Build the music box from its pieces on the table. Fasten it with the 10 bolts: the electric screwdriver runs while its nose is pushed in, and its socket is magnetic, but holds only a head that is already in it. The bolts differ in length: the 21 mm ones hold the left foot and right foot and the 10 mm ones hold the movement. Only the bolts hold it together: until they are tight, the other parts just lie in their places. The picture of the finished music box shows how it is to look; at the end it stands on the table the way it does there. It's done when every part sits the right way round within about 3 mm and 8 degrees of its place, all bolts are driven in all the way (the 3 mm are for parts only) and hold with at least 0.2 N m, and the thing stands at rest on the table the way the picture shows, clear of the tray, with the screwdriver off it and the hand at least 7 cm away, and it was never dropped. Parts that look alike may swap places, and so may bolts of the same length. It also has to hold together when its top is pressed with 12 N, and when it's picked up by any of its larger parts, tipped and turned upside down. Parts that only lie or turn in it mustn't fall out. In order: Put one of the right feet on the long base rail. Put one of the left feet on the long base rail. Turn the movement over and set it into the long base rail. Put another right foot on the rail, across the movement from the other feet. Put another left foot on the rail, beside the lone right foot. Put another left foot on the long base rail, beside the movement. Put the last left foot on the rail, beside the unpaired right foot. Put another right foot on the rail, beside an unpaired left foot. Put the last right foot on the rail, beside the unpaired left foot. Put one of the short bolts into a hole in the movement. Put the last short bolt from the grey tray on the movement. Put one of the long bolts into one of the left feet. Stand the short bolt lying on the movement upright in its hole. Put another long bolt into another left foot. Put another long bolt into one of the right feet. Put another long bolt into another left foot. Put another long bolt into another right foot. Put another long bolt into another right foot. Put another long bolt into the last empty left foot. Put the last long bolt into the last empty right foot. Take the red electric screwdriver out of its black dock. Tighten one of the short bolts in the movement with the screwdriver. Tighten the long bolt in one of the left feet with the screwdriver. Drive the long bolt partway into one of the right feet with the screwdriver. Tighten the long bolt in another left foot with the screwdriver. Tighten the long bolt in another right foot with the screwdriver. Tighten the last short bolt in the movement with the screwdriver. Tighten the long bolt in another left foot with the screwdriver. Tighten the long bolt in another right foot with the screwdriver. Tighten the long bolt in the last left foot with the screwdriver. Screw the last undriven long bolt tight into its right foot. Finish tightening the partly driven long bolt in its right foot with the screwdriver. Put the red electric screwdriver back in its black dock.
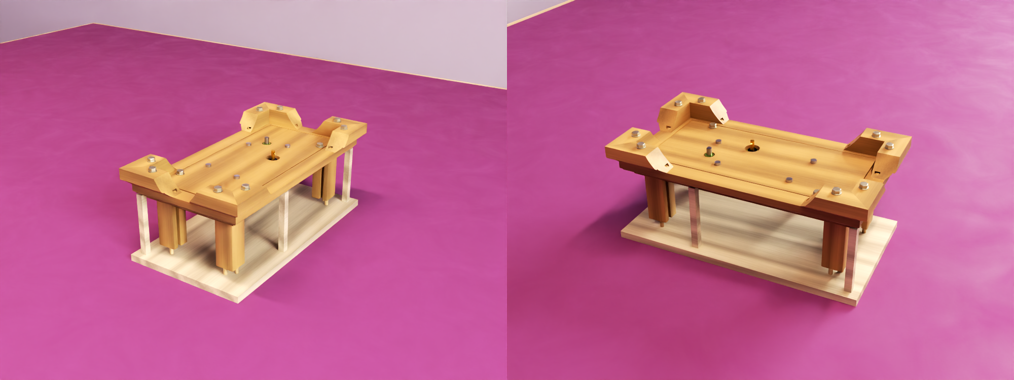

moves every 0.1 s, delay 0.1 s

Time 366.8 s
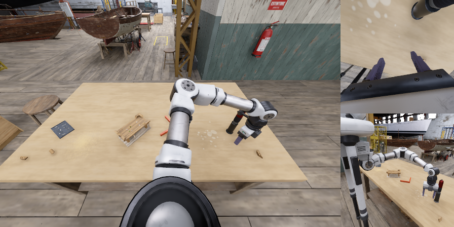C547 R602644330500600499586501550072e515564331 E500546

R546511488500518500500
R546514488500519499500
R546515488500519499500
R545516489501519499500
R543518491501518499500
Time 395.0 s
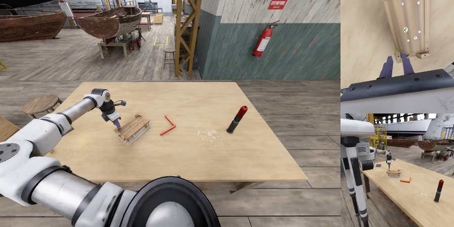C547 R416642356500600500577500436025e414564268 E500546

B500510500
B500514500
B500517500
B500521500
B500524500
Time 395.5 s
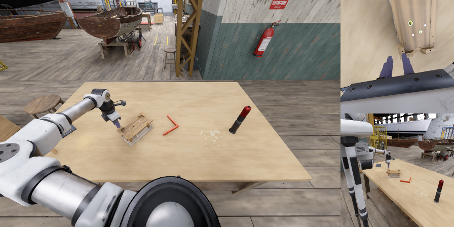C547 R416642356500600500577500436025e414564268 E500546

B500527500
B500529500
B500532500
B500534500
B500537500
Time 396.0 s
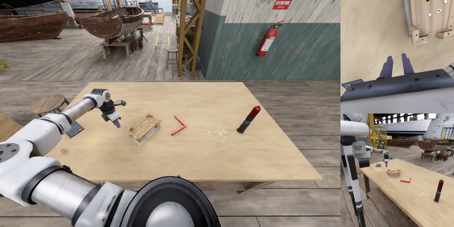C547 R416642356500600500577500436025e414564268 E500546

B500539500
B500541499
B500542499
B500543500
B500544500
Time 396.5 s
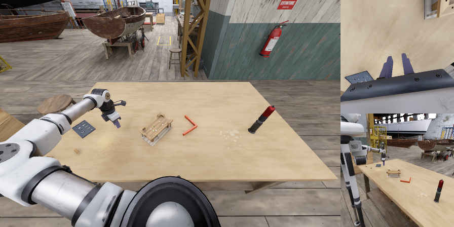C547 R416642356500600500577500436025e414564268 E500546

B500545500
B500545500
B500545500
B500545500
B500545500
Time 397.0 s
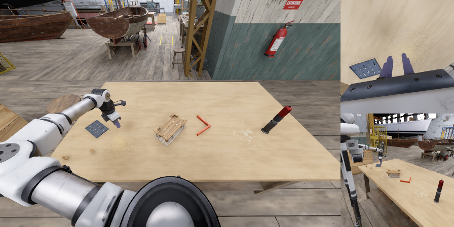C547 R416642356500600500577500436025e414564268 E500546

B500544500
B500543500
B500542500
B500540500
B500538500
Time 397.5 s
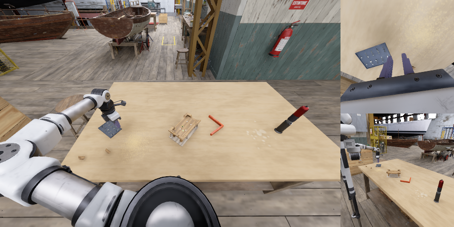C547 R416642356500600500577500436025e414564268 E500546

B500536500
B500533499
B500531500
B500528500
B500525500
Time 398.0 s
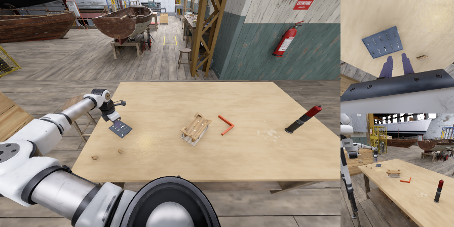C547 R416642356500600500577500436025e412564268 E500546

B500522500
B500519500
B500515500
B500512500
B500509500
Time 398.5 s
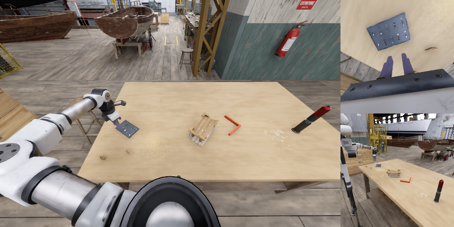C547 R417643356500600500577500436025e414564268 E500546

hold
hold
hold
hold
hold
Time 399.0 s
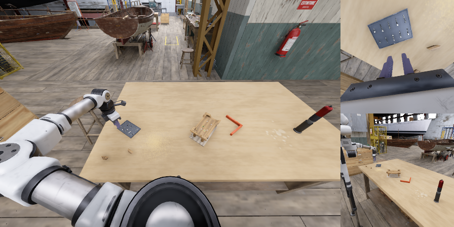C547 R416642356500600500577500436025e414564268 E500546

hold
hold
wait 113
R500499500500500500516
R499493495500504500500
R497486489500508500540
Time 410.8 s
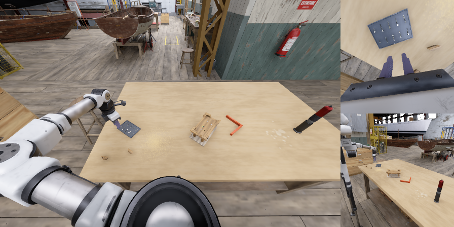C547 R416642356500600500577500436025e414564268 E500546

R494487484500513500540
R492494480500516500540
R491500478500518500533
R491503477500519500500
R490506476499519500500
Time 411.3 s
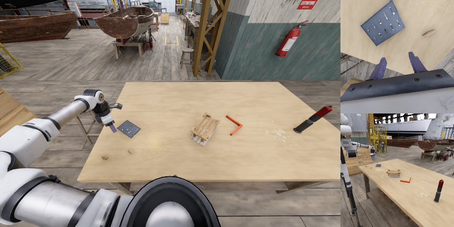C547 R413638346500600501556501417072e412562256 E500546

R489508476499519500500
R489510475500518500500
R490512475500518500500
R490515475500518500500
R490518476500519499500
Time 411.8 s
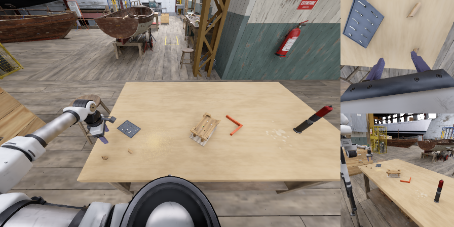C547 R408643334500600500527500404072e410564246 E500546

R490522476500519500500
R491527477500518500500
R493528483500513500500
R496525490499508500500
R499516497
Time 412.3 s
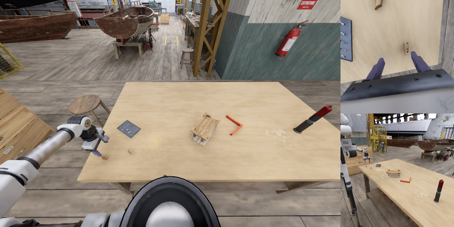C546 R403655322500600501495501400072e410570236 E500546

R500506499500501500500
hold
hold
hold
hold
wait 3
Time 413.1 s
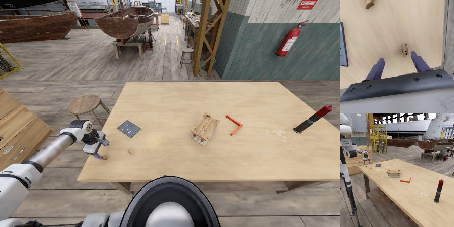C547 R402659322500600500492500400072e410572236 E500546

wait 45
R500503500
R502511500
R503516499500499500500
R502517499
R500512500
R500506502
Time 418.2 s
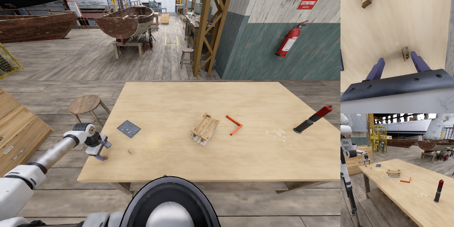C547 R403665321500600500493500400072e410575236 E500546

R501500503
R501497504
R500495505
R500495505
R500496506
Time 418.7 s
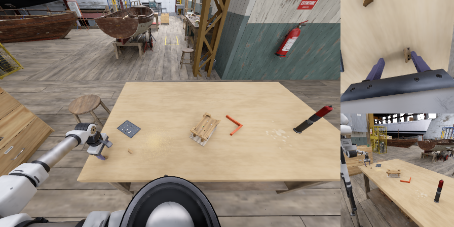C547 R403665323500600500493500400072e409575238 E500546

R500497506
R501498507
R501499507
R501499504
R501497498
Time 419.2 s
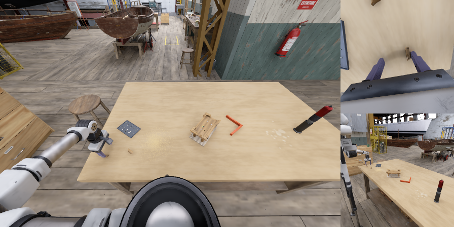C547 R404664326500600500493500400072e409575241 E500546

R502494492500500500468
R502495488
R502498489
hold
hold
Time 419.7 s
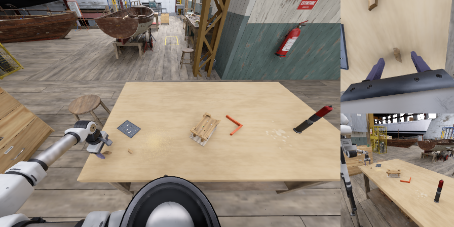C546 R405662323500600500493500400070e410573237 E500546

R500500500
hold
hold
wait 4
Re501483507
hold
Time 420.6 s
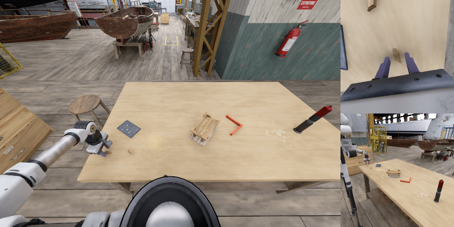C547 R405662322500600500493500400040e410573237 E500546

hold
hold
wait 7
R500500500500500500492
R501505500
R501511501
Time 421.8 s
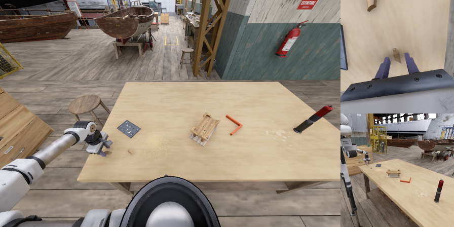C547 R405662322500600500493500400040e410569239 E500546

R500513501
R500512501500500500469
R500507500
hold
hold
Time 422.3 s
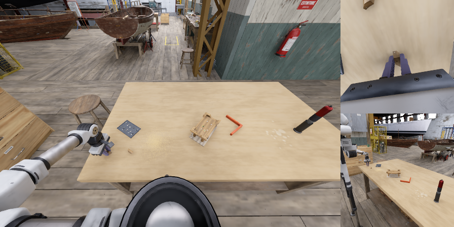C546 R405667323500600500493500400016e409572240 E500546

hold
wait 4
Re500494504
hold
hold
hold
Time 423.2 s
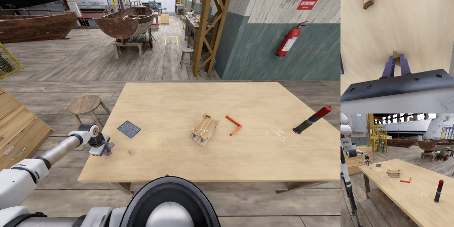C546 R405668323500600500493500400016e409571241 E500546

hold
R500500500
R503493500
R507483500500499500500
R517475501500496500500
R528473502500494500500
R539474504499492500500
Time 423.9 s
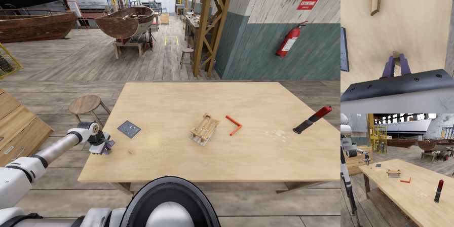C547 R408662323500600500496500400016e410567240 E500546

R545476505499491500500
R547479506500491500500
R547483505500492499500
R550486506500492499500
R551489507500492500500
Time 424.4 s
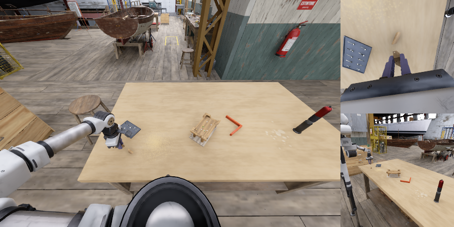C546 R432650325500600500511500401016e412557244 E500546

R553490507500492500500
R553489506500491499500
R552490506500491499500
R550492505500492499500
R550492505500492500500e509498532
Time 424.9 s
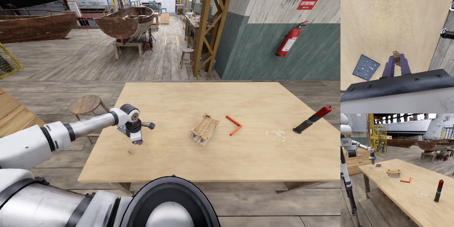C546 R460644329500600500527500404016e414552258 E500546

R551491505500491500500e507511534
R551492505500491500500e508514537
R551494506500492500500
R551496505500492500500
R551497505500491499500
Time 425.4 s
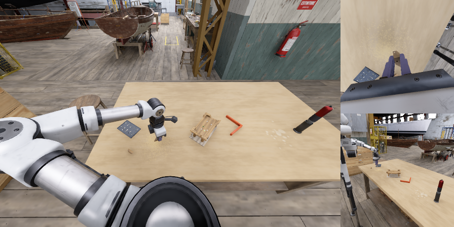C547 R490639332499600500543500410016e422553282 E500546

R550498506500491499500
R550499507500492499500
R550500507500492500500
R550500507500491500500
R549500507500491500500
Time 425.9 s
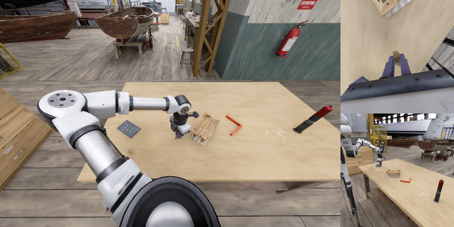C547 R514638335500600499555499417016e435553301 E500546

R549501506501491499500
R551502506501491499500
R552503507500491500500
R550507507500491500500
R545511506500491499500
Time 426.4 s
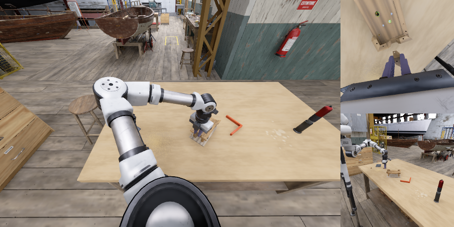C547 R541639338500600499569499427016e457555319 E500546

R534514503501493499500
R523514502501496500500
R511509501
hold
R500500500
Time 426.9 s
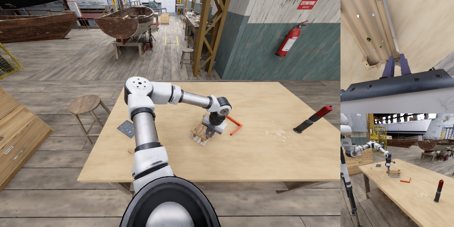C547 R557645340500600500576500435016e472559327 E500546

hold
hold
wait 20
R499501500
R498506501
R498509501
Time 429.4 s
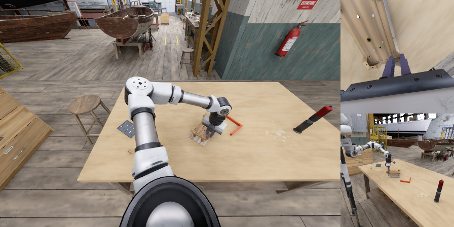C547 R557645340500600500576500435016e472560327 E500546

R498509500
R499507500
R500505500
R500504500
hold
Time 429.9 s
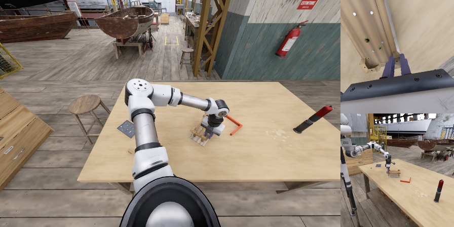C547 R557649340500600500576500435016e472561327 E500546

hold
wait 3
R500501500499500500514
R500501500499500500509
hold
hold
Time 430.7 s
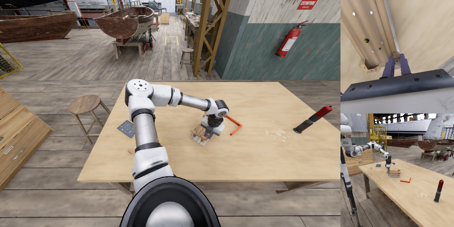C546 R557649340500600499576499435016e472562327 E500546

hold
R500495500
R500489500
R500485500
R500483499
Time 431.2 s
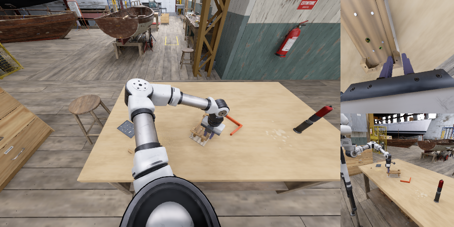C547 R557647340500600499576499435025e472560327 E500546

R500488500
hold
R500500500
hold
hold
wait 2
